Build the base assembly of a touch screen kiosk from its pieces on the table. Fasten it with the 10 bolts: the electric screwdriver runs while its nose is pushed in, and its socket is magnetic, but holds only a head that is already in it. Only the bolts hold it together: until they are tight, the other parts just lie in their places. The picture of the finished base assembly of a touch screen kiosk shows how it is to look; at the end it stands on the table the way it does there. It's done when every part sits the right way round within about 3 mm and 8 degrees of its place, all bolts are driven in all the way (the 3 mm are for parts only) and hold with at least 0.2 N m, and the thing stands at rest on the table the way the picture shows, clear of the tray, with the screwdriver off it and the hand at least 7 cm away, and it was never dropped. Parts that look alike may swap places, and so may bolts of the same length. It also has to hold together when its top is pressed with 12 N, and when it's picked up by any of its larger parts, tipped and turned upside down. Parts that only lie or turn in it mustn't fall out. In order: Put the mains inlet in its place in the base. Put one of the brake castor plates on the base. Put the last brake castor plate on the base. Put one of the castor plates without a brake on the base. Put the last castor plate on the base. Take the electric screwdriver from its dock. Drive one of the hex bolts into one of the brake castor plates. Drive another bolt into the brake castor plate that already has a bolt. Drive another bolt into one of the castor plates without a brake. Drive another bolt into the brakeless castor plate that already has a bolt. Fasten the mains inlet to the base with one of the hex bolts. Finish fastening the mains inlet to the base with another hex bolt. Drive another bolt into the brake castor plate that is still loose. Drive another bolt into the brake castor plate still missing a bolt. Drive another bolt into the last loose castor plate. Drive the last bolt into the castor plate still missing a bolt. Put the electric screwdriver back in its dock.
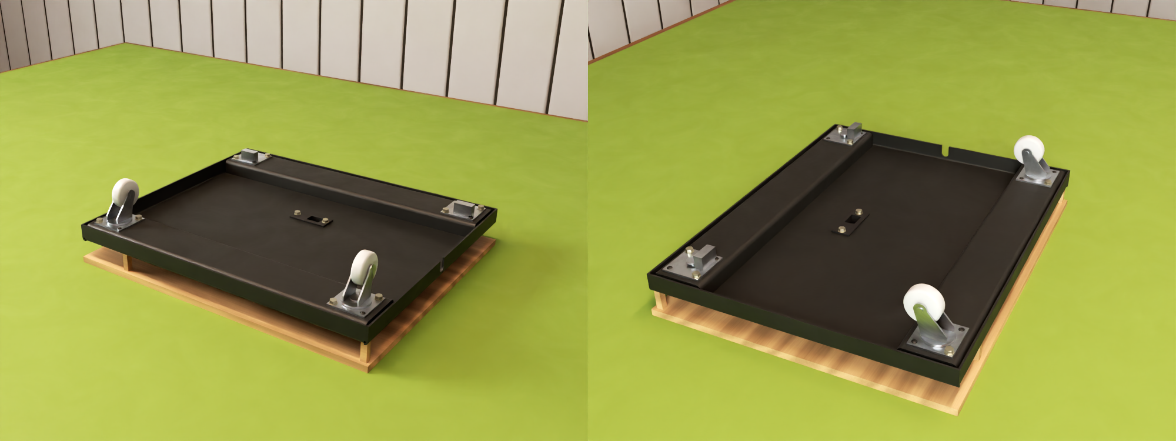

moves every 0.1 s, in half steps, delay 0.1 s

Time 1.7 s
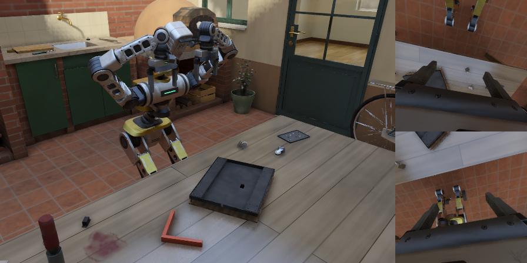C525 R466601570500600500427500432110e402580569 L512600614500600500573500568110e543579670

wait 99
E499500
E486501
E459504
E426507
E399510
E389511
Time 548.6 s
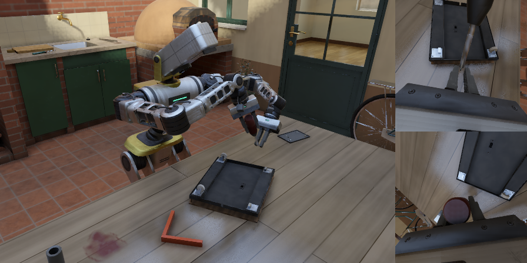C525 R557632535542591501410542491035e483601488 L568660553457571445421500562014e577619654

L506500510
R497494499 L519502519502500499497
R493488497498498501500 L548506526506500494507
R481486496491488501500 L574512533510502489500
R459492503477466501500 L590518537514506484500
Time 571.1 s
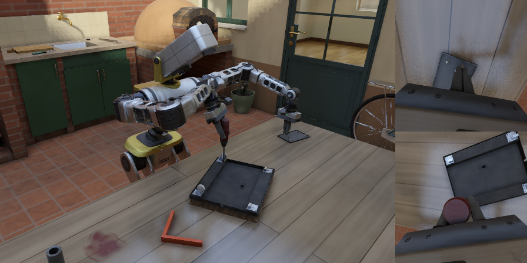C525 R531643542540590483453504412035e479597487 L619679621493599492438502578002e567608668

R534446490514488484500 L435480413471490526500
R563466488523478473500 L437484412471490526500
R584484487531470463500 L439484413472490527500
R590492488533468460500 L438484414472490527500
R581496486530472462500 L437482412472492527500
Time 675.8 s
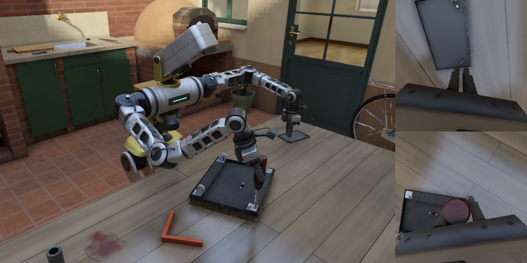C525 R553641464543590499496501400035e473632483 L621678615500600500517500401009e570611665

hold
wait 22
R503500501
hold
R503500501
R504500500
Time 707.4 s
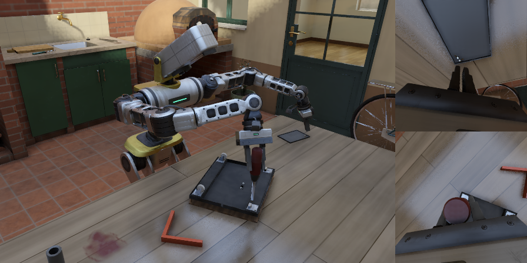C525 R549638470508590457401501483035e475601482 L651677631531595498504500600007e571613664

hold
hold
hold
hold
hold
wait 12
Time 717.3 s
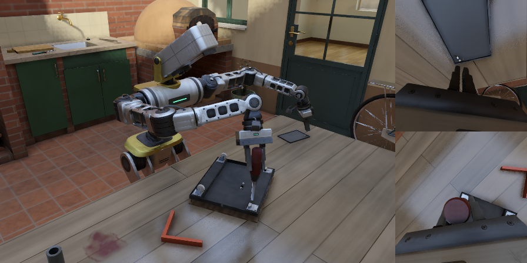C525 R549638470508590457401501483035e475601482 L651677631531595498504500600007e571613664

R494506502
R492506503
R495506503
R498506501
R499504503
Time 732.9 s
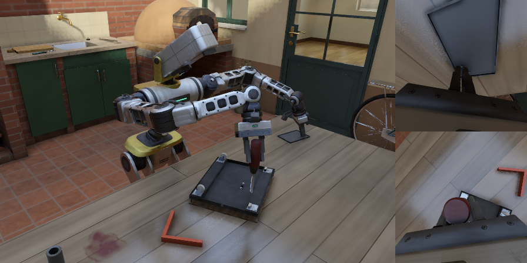C525 R548632472508590457401501483035e475597483 L645683626531595500498501600005e570611665

L488500500
L490498499500500500497
L490498499
L488496500500500500507
L489494502
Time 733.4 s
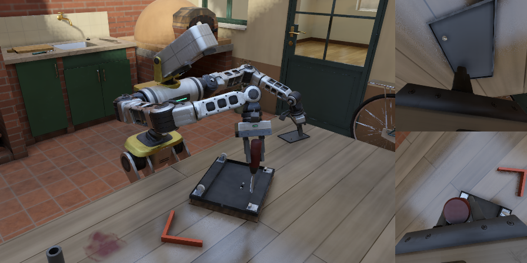C525 R548632472508590457401501483035e475597483 L642683626531595500498501600000e568610666

L494488502500500512505
L503482501499500529500
L508480497500500540503
L505484497500500540500
L501490497501500531500
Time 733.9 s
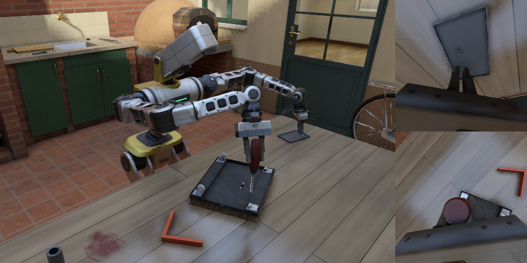C525 R548632472508590457401501483035e475597483 L641679626514599500498500600008e572614662

L499496498500500514500
hold
hold
hold
hold
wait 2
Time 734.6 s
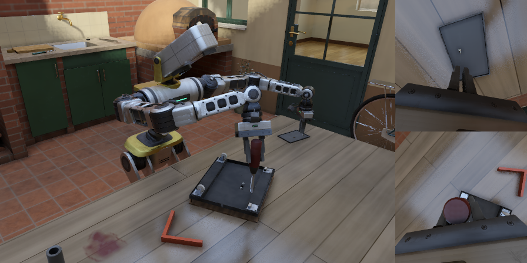C525 R548632472508590457401501483035e475597483 L641678626500600499498501600008e576618656

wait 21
L496500500500492500500
L489500498500482500500
L481500496500470500500
L474500493500460500500
L475500495500462500500
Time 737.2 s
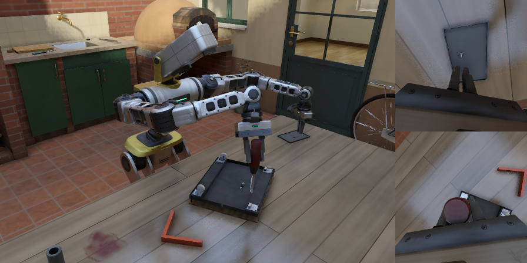C525 R548632472508590457401501483035e475597483 L638678625500600500481500598008e575617658

L481500496500470500500
L488500496500482500500
hold
hold
hold
hold
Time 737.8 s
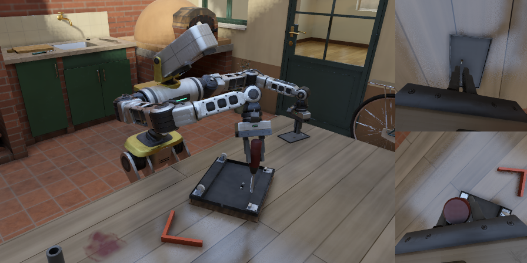C525 R548632472508590457401501483035e475597483 L635678624500600500463500593008e573615661

hold
hold
hold
hold
hold
hold
hold
L500500500500498500500
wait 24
L501504502500502500500
L501510502
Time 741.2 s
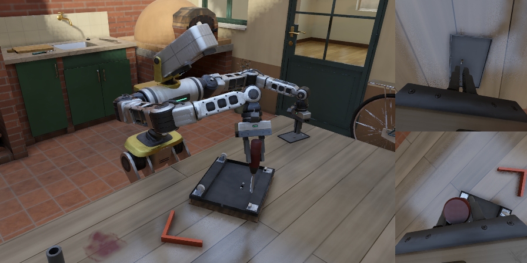C525 R548632472508590457401501483035e475597483 L635678624500600500463500593008e573615661

L500520500500502500500
L499526498500504500500
L499522498
L499516498
L499510498
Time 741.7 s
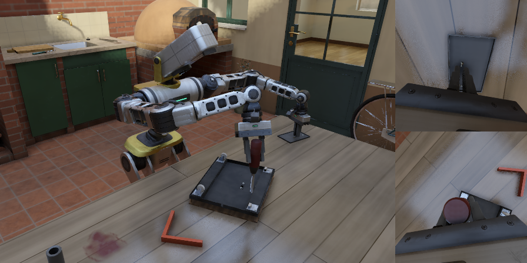C525 R549632472508590457401501483035e475597483 L635683624500600500465500594008e573616660

L500508500500500500503
L500504500500500500503
L500502500500500500496
hold
hold
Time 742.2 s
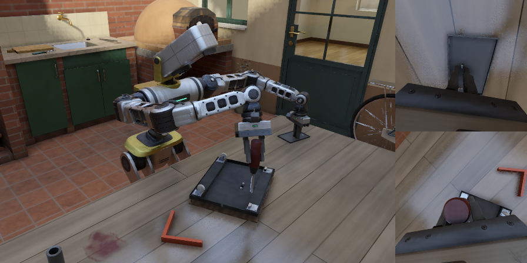C525 R548632472508590457401501483035e475597483 L635685624500600500465500594011e574616660

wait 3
L497500499
hold
L494500499
L494500499
L494500499
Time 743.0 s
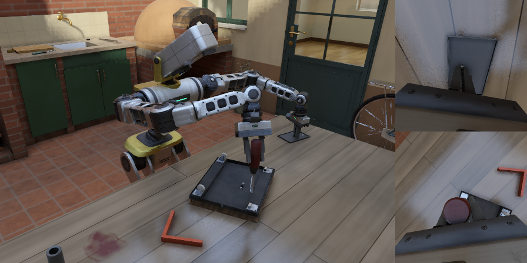C525 R548632472508590457401501483035e475597483 L634685624500600500465500594005e573616660

hold
L497502499500500500495
L497502499
hold
hold
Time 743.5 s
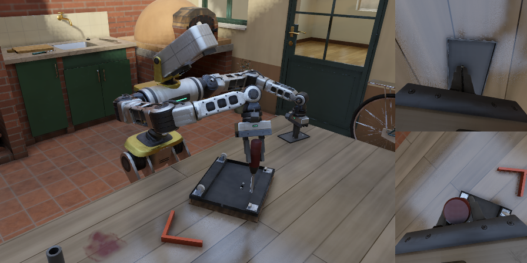C525 R548632472508590457401501483035e475597483 L633685623500600500465500594002e573616661

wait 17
R499498503 L500500500
R504498521505490497500 L500488500
R509498544510476494500 L497474495498500501500
R515500571516460488500 L477466475491494508500
R518500595520448483500 L452466450482488516500
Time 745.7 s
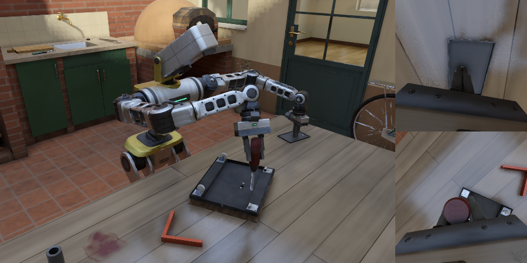C525 R549632476514591461403504475035e474598482 L633683623500600499465500594002e573615661

R520498609519440478500 L434472431475484521500
R518494614518438472500 L426478422473480524500
R518494614516438469500 L423484417472480527500
R516494611512440466500 L423484417473480529500
R518494610508442464500 L424482418473482529500
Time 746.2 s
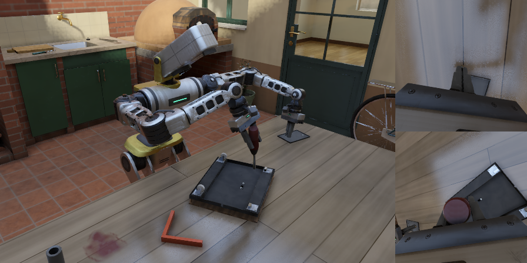C525 R554631504547588492433530432035e468605477 L616676605482596477450511586002e571612663

R516494606507444462500 L427480419474482531500
R515494597505452463500 L427482419477482531500
R513494584503460467500 L424482418477482531500
R510492565502470473500 L424480418477484534500
R506492543501480480500 L425480417477486534500
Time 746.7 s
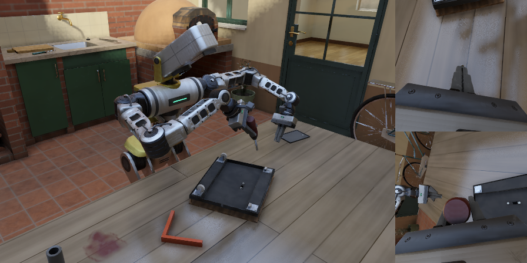C525 R559631531568569524483547413035e467617476 L596671583464581453433512573002e571612664

R502496522501490490500 L425480417478486533500
R500498507501496497500 L428480420479486535500
L436482430483488530500
L447486439486492523500
L463490457491496513500
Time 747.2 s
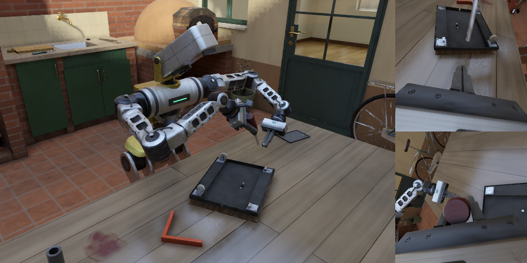C525 R559630537572562531496549413035e468620477 L576665561450557435422502562002e573617660

L479496475
L490498488
hold
hold
hold
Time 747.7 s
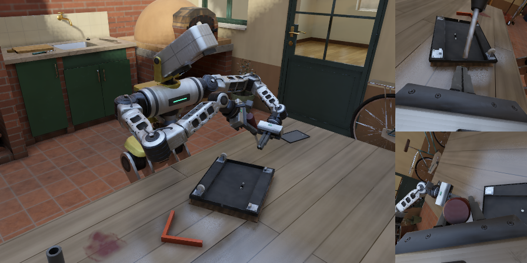C525 R559630537572562531496549413035e468620477 L571664555448551432421500561002e575620658

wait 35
L500498500
L498492497
L494486494
L493486493
L496488493
L497490495
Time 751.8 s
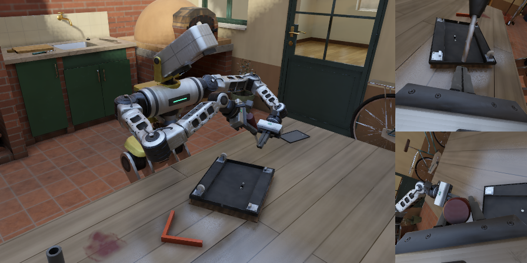C525 R559630537572562531496549413035e468620477 L570662554448551432421500561002e575619658

L498492497
L496494498
L496496498
L498496497
L497500495e504496495
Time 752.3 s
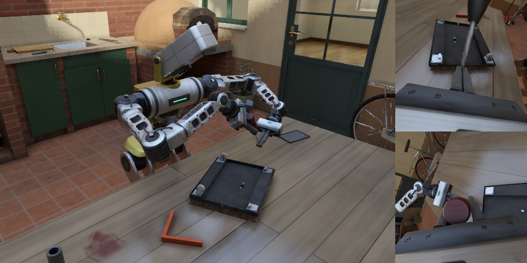C525 R559630537572562531496549413035e467620477 L569660553448552432421500561002e575619658

Re504508502 L497500495
L498500497502502499500
L498500501511502491500e503496493
L501496502520500483500
R499500503 L500496504528500480500
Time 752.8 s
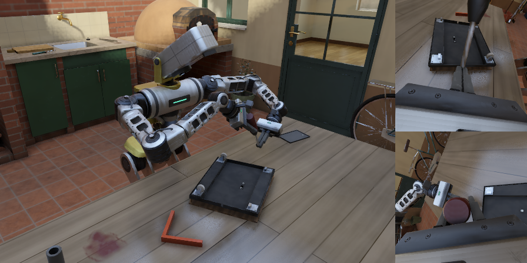C525 R559630537572562531496548413035e468620477 L569660552449555434421500562002e576619657

L504496502526498481500
L503496501514498489500
hold
L500498500
hold
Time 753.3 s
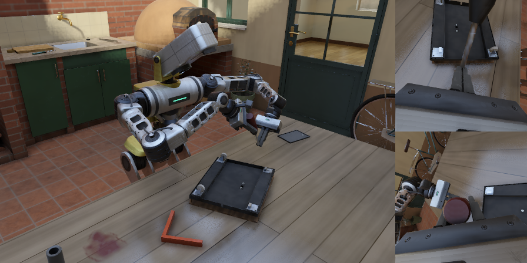C525 R559630537572562531496548413035e468620477 L569660553458572445421500561002e577619654

hold
L500498500
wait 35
L500500500500500500515
L500500500500500500512
hold
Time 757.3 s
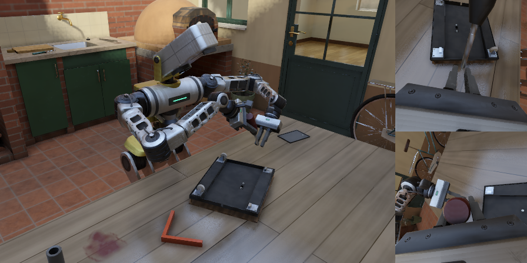C525 R559630537572562531496549413035e468620477 L569660553457572445421500561016e577619654

L504500507
L510498515500500500497
R498492497 L529504534509492503500
R493486493 L549512554520480509500
R472488475494498502500 L566516569530468509500
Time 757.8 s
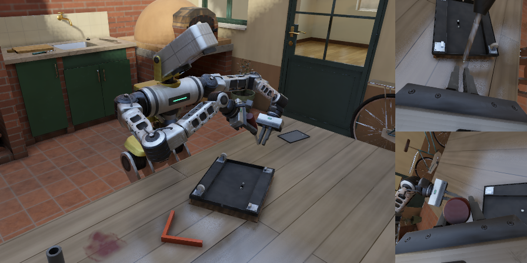C525 R559629537572562531496549413035e468620477 L574660558459573446418496558011e576618656

R447494458485496507500 L572518575536460512500
R428500444479494511500 L575518576538458511500
R419504440477492512500 L576522575537456510503
R416504440477492512500 L578522574536454508500
R415504438478492514500 L578520574536452508500
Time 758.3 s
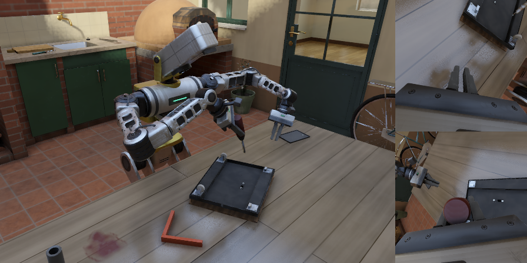C525 R543629524565572524497534406035e455615471 L594665578469585458405474518014e572613662

R415504438478490514500 L579518575534452504495
R415504438478490514500 L579520575533452503500
R418502439478490514500 L579522575532450501500
R421500436479490516500 L578522574531448499500
R423502435479490516500 L578522574528448496500
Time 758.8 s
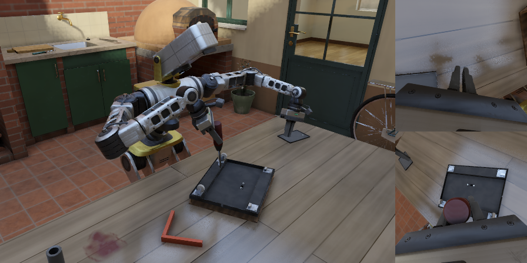C525 R522630509555582514502516401035e435612467 L613670597479594473409471471007e573613662

R421504436481490515500 L578524574526448495500
R435516451486492511500 L576522575525448494500
R459534469491494508500 L575518573523448492500
R480540484494496506500 L572516568521452491500
R492532495 L564516559518456491500
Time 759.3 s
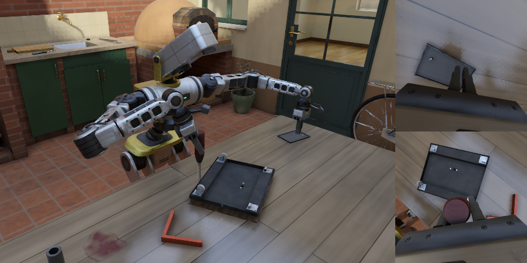C525 R505634495544589506509502400035e419612468 L634676617492599489434486426007e575616658

R498516501 L551512546515466490500
L538506533512476492500
L522502519507486496500
hold
hold
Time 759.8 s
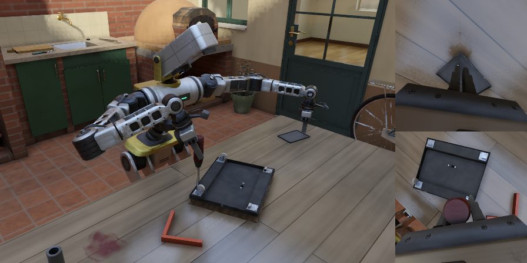C525 R504638494543590505510501401035e417614468 L646678629499600500459499409007e578619653

hold
hold
hold
hold
hold
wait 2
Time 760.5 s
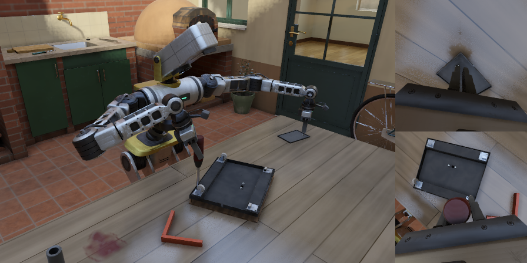C525 R504638494543590505510501400035e417614468 L646678628500600500458500409007e578619653

hold
hold
hold
hold
hold
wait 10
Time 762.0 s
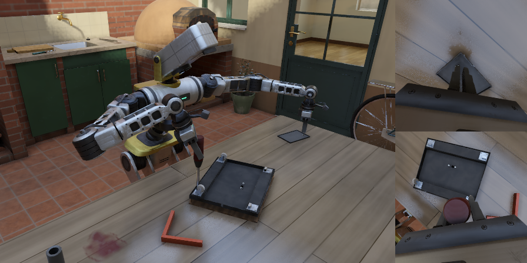C525 R504638494543590505510501401035e417614468 L646678628500600500458500409007e578619653

hold
hold
hold
hold
hold
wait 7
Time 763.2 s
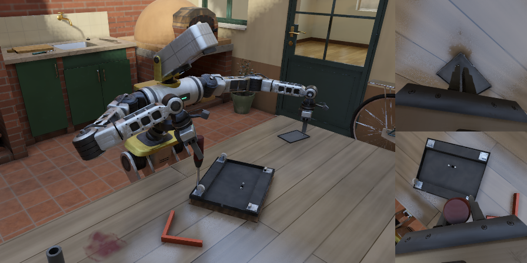C525 R504638494543590505510501400035e417614468 L646678628500600500458500409007e578619653

hold
hold
hold
hold
hold
hold
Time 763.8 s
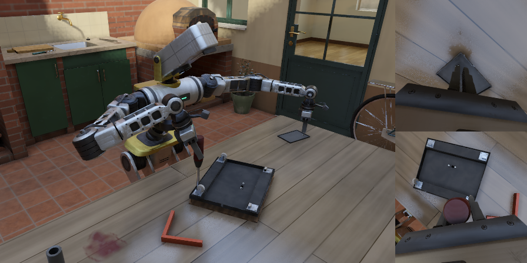C525 R504638494543590505510501401035e417614468 L646678628500600500458500409007e578619653

hold
hold
hold
hold
hold
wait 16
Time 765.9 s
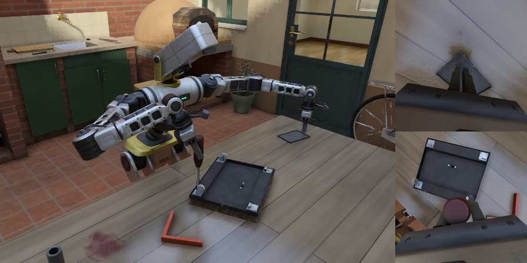C525 R504638494543590505510501400035e417614468 L646678628500600500458500409007e578619653

hold
hold
hold
hold
hold
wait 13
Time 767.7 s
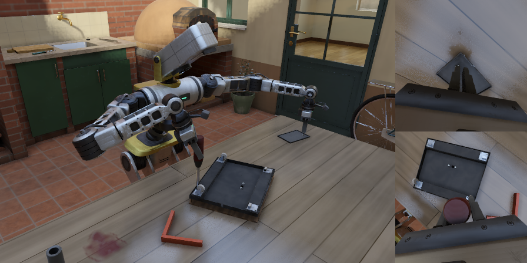C525 R504638494543590505510501401035e417614468 L646678628500600500458500409007e578619653

hold
hold
hold
hold
hold
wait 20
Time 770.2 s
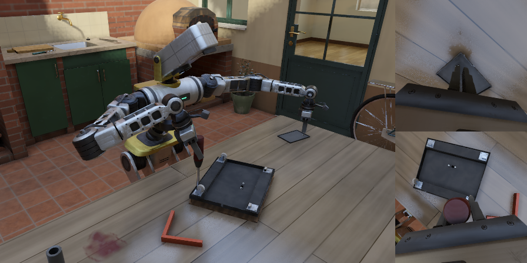C525 R504638494543590505510501401035e417614468 L646678628500600500458500409007e578619653

hold
hold
hold
hold
hold
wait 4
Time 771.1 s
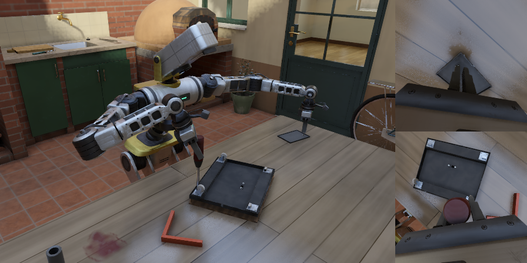C525 R504638494543590505510501401035e417614468 L646678628500600500458500409007e578619653

hold
hold
hold
hold
hold
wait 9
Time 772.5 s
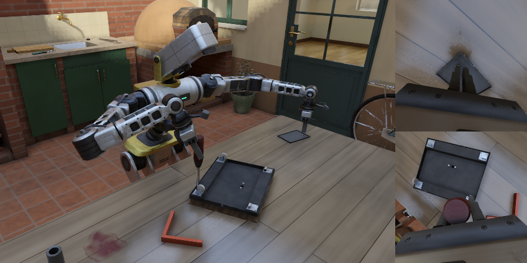C525 R504638494543590505510501400035e417614468 L646678628500600500458500409007e578619653

hold
hold
hold
hold
hold
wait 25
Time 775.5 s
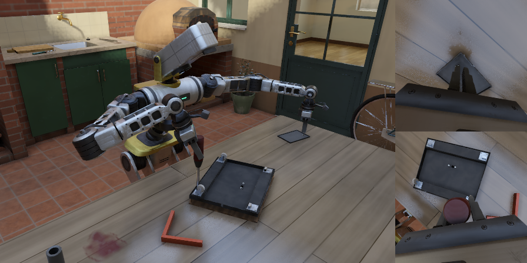C525 R504638494543590505510501400035e417614468 L646678628500600500458500409007e578619653

hold
hold
hold
hold
hold
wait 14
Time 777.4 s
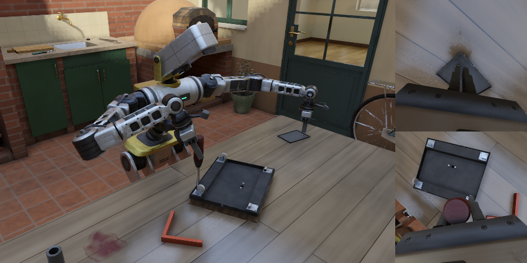C525 R504638494543590505510501400035e417614468 L646678628500600500458500409007e578619653

hold
hold
hold
hold
hold
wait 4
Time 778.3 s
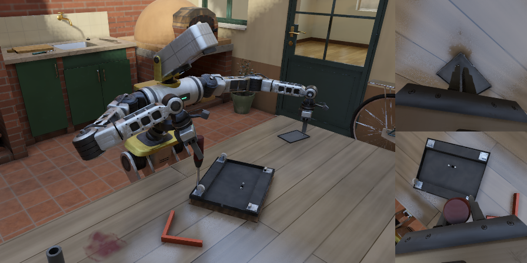C525 R504638494543590505510501401035e417614468 L646678628500600500458500409007e578619653

hold
hold
hold
hold
hold
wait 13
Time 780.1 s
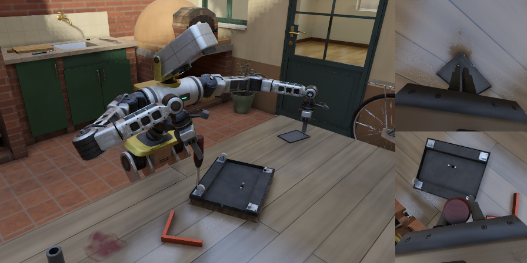C525 R504638494543590505510501400035e417614468 L646678628500600500458500409007e578619653

hold
hold
hold
hold
hold
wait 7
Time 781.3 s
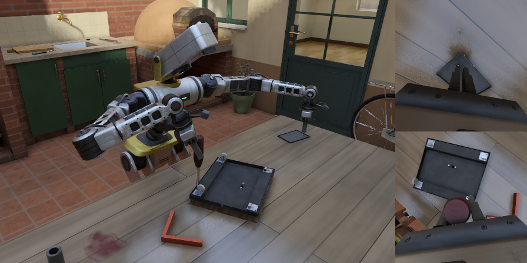C525 R504638494543590505510501400035e417614468 L646678628500600500458500409007e578619653

hold
hold
hold
hold
hold
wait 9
